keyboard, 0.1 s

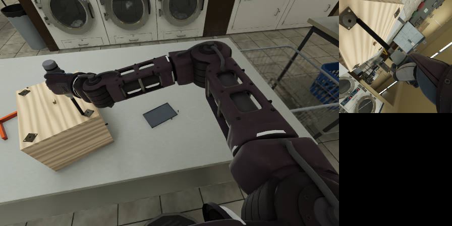R -320 307 393, -42 10 90, -89 13 -43, 0, tips 30 53 86, 17 30 59, 4 29 59, -7 26 55, -18 25 53. Base. Head -26 51. Camera 638, 0 78 62, 100 0 0

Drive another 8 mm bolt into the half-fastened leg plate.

-
